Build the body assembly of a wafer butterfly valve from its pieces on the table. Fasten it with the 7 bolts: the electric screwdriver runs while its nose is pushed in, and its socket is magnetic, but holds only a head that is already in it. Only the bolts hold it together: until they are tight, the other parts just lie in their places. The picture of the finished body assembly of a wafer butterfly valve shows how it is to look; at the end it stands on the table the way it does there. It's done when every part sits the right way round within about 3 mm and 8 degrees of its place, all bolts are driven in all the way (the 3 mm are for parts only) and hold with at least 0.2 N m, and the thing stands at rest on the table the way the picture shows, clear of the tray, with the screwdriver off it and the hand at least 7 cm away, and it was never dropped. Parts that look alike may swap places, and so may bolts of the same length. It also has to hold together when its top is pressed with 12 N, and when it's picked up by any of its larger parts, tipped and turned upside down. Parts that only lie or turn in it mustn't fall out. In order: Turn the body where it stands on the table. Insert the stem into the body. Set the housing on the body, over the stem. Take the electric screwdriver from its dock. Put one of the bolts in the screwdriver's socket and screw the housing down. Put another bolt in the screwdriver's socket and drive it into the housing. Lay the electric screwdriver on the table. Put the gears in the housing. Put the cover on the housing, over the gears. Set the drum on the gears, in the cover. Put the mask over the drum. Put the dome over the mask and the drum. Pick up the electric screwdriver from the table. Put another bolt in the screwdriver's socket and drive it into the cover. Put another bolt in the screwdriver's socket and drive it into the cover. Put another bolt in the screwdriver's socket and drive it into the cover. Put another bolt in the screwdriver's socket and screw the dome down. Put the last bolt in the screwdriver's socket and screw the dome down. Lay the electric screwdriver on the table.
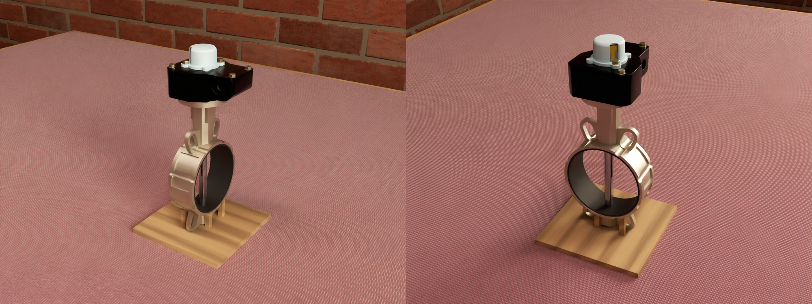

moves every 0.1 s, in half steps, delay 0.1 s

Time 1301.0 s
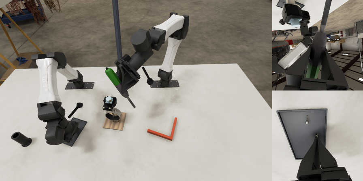C549 R417674336502600493600498491002 L480605346426541447537458417030

R501380502486488497500 L422402556452560517500
R502364511481482492500 L432406569452560517500
R498364527478476490500 L439402578451560520500
R494372545475470489500 L444398582451560523500
R494392545472468491500 L456402582455556522500
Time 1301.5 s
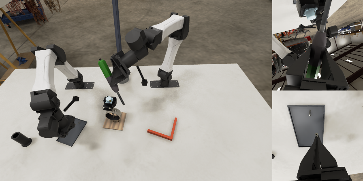C549 R417661336503599488600496494002 L470603354415538465513450415030

R493416539473470493500 L466414576461550521500
R491440531474474495500 L475430571469544518500
R492452519474478495500 L480444568474538515500
R493452520468476493500 L481448577474542515500
R493440535462472495500 L480442591471548517500
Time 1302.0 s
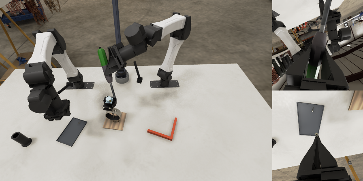C549 R415642342510595472599493510002 L464598366407532485492439421030

R490432550456468496500 L480436603468554521500
R487428564451466496500 L483430612466558525500
R485434572451466499500 L489428618467560527500
R484448575453468500500 L496430619468560528500
R483464573457470502500 L501434611470556527500
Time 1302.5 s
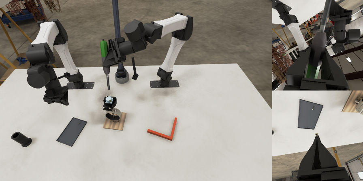C549 R414632350516588455597494524002 L462596378404529502478434429030

R484478568462474502500 L505438602473550528500
R488488554469478502500 L507444586476542526500
R491494540473482502500 L508448572479534524500
R495496526478486502500 L509450558481528523500
R498498515482490501500 L509454546482524520500
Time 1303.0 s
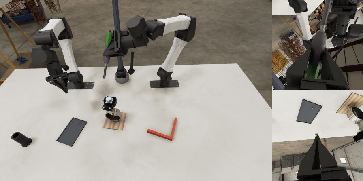C549 R411625366523575438592503538002 L462591394406523525466425443030

R498500508
L506460529
hold
hold
hold
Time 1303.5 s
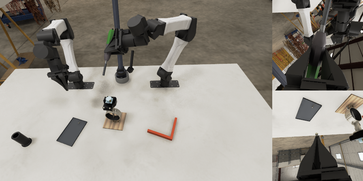C549 R410625368525571434591506541002 L463590397407522530464423447030

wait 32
R502504496499498498500
R514500503505498492500
R528498511512498486500
R542500512521500476500
R553504508528502469500
R561504505534504463500
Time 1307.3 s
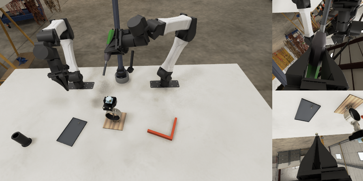C549 R411625368527571435591504542002 L463591397407523530464423447030

R569504506536504460500
R571506506541504459500
R575504509544506457500
R573500510547508458500
R574498511547508458500
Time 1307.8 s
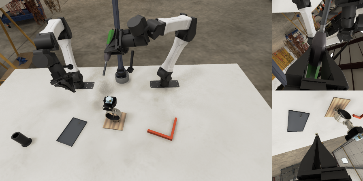C549 R421629368539577450590478537002 L463591397407523530464423447030

R573494513548510460500
R571492514548510460500
R571488514549510461500
R568486513550510463500
R567484514550512463500
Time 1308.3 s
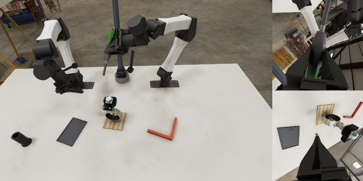C549 R431631368552579467585453523002 L463591397407523530464423447030

R567482514551512465500
R564478513553512464500
R563474511554512465500
R562470510554512465500
R559468509555512467500
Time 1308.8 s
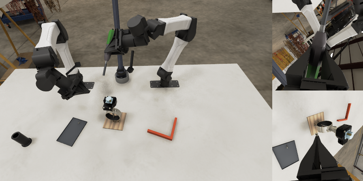C549 R440631368564576484577436502002 L463591397407523530464423447030

R557466510556512469500
R556462508556514469500
R555460507557514471500
R553456508557514471500
R553452508559512470500
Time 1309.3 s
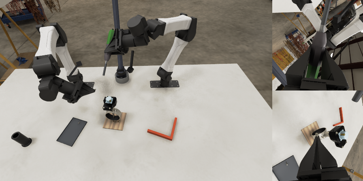C549 R447628369574568499566428478002 L463591397407523530464424447030

R552448509560512471500
R550446510558512472500
R546442515556510476500
R540440528548508478500
R532440542539506484500
